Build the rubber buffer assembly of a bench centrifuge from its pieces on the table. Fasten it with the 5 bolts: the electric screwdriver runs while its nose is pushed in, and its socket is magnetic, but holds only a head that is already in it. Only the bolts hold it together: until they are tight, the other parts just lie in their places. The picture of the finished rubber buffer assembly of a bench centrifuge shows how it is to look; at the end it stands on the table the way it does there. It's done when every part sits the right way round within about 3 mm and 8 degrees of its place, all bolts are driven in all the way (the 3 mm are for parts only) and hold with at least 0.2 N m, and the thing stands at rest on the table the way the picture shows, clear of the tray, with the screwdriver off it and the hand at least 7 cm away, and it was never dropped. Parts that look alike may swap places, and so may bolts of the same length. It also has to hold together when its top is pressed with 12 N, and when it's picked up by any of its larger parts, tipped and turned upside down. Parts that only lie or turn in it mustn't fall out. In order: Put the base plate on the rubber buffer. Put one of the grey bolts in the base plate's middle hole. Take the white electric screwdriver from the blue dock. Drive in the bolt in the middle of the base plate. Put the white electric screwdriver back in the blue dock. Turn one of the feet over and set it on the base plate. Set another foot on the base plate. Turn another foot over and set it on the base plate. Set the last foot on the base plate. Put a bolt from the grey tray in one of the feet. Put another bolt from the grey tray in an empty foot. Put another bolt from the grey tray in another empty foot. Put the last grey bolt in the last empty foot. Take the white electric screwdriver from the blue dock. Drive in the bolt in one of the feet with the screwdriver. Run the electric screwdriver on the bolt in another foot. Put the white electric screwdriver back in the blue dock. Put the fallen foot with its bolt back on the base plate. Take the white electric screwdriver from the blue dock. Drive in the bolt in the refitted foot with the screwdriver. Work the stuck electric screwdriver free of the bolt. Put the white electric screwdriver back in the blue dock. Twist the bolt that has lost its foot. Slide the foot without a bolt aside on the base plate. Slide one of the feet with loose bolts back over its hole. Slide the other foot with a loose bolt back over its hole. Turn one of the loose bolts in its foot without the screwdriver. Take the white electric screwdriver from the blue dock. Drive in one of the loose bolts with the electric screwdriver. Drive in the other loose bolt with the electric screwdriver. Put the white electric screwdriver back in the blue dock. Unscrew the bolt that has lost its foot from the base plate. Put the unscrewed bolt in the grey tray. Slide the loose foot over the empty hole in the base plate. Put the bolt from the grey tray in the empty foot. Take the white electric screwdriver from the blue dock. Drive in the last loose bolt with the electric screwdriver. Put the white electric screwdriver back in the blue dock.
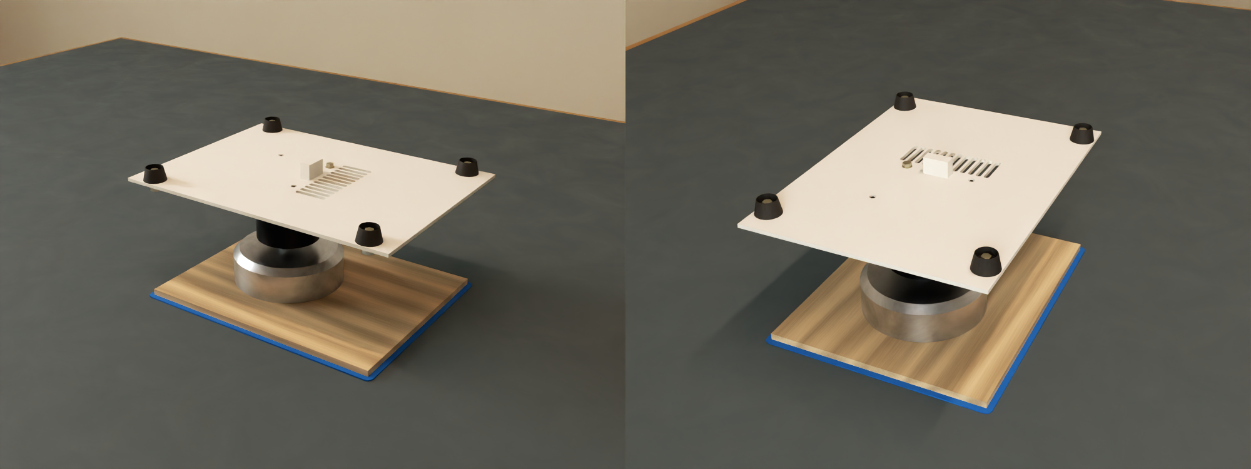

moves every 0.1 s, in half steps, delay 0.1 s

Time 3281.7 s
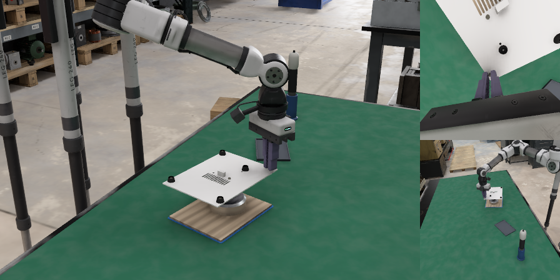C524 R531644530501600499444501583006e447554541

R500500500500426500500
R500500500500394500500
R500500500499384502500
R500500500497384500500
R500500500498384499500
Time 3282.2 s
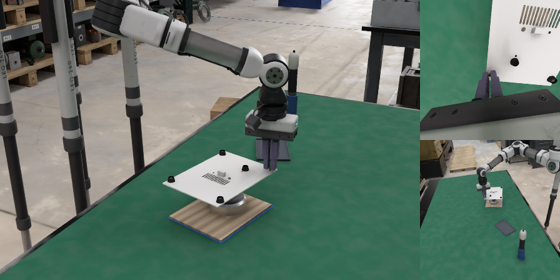C524 R531644530501600500401501516006e446556540

R500500500500382500500
R500500500500382500500
R500500500499384502500
R498500499500384500500
R498500499500384500500
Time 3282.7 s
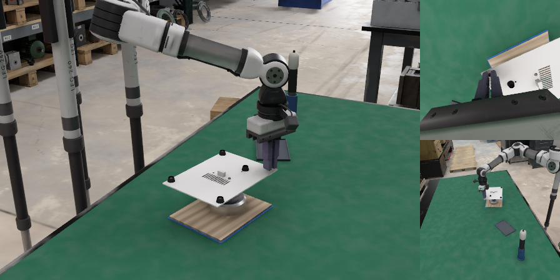C524 R531643530500600500434501425006e445559540

R498500499500384500500
R500500500498384499500
R501500498498382499500
R501500498500382500500
R503500500499382502500
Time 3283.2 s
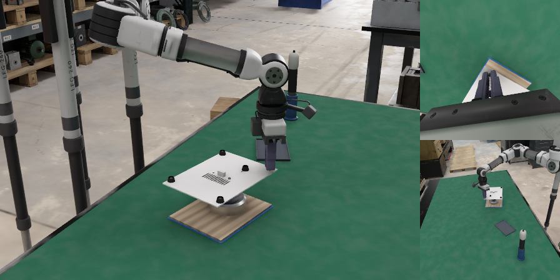C524 R531643530501600501528501404006e444562539

R503500500497384500500
R502500501498384499500
R502500501498384499500
R502500501500382500500
R502502501500382500500
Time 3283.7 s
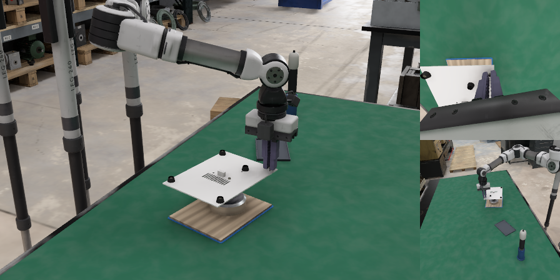C524 R531643530500600500596500472006e444563539

R502502501500384500500
R502502501500384500500
R500500500500382500500
R500502500500382500500
R500502500500384500500
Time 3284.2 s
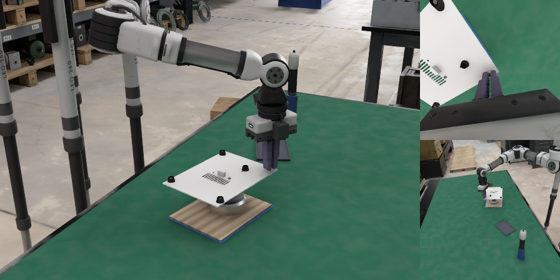C524 R531643530500600500574500567006e443565539

R500502500500416500500
R500502500500460500500
R500502500500490500500
hold
hold
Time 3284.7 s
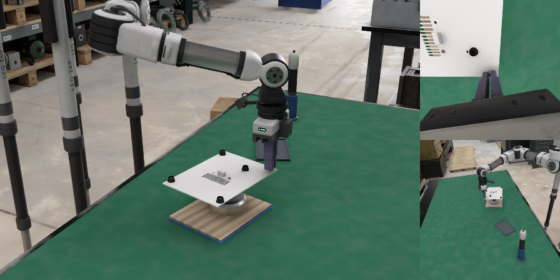C524 R531643530501600499544500590006e443565539

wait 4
R500502500500502500515
R500502500500502500506
R500502500500500500500
hold
hold
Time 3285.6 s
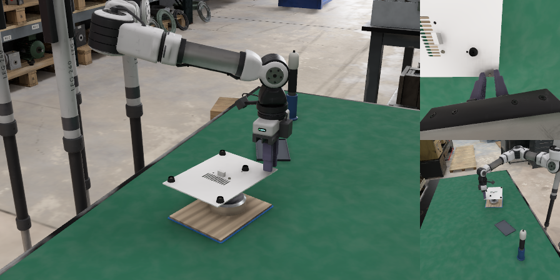C524 R531644530501600499544500590020e443565539

hold
R500500500500504500500
R500500500500536500500
R500498500500580500500
R502498501500608500500
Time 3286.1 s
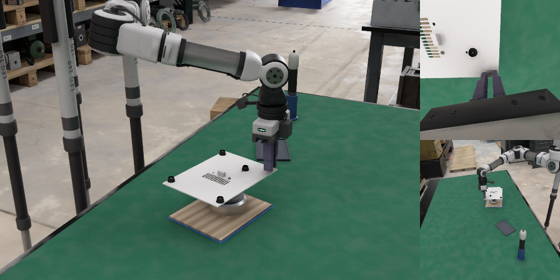C524 R531644530500600499558500582012e443565539

R502500501501616498500
R500500500501616498500
R498500499501616498500
R498500499500616500500e500500500
R500500500502618501500
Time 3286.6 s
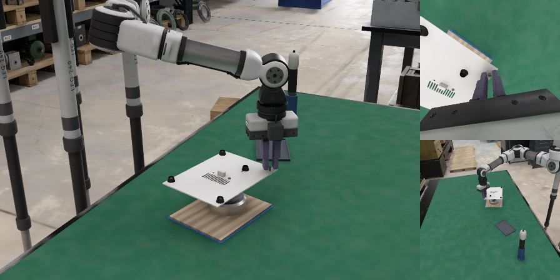C524 R532644530501600500600499496012e443564539

R502500501503618500500
R502500501501616498500
R500500500500616500500
R500500500500616500500
R500500500500618500500
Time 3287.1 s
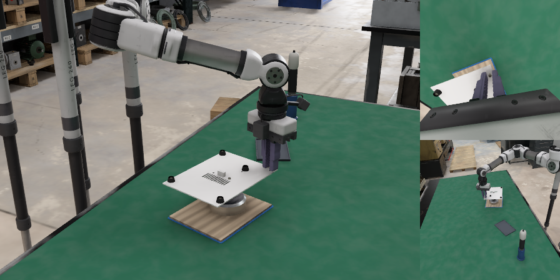C524 R532644530500600500550500414012e444562539

R500500500500616500500
R500498500501616498500
R501500498501616498500
R498500499500618500500
R500500500500618500500e503496500
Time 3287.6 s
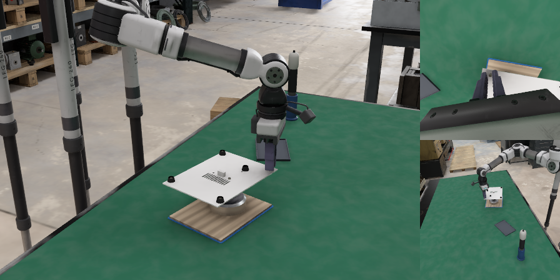C524 R532644530501600500454501411012e445559540

R500498500500616500500
R500500500501616498500
R498500499501616498500
R500500500501618498500
R500500500502618501500
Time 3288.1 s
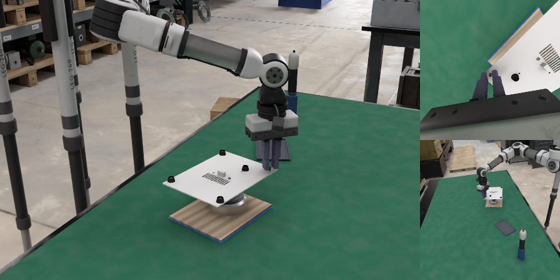C524 R531643530502600500400502492012e445557540

R500502500502616501500
R498500499500616500500
R500498500500614500500
R500498500501580498500
R500500500501538498488
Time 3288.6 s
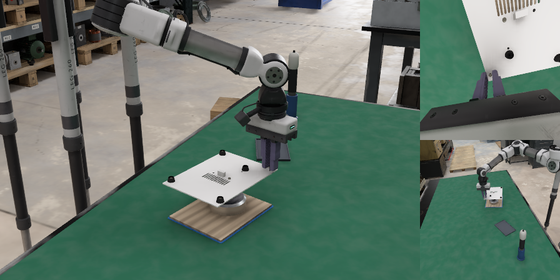C524 R531643530501600499438501579012e446554540

hold
hold
hold
hold
hold
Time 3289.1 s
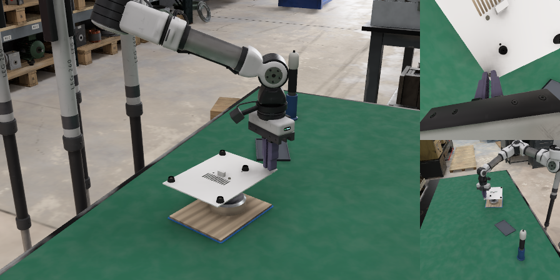C524 R531643530501600500445501583006e446554540

R500500500500496500500
R503500500499464502500
R503500500499422502500
R502500501500392500500
R500500500501384498500
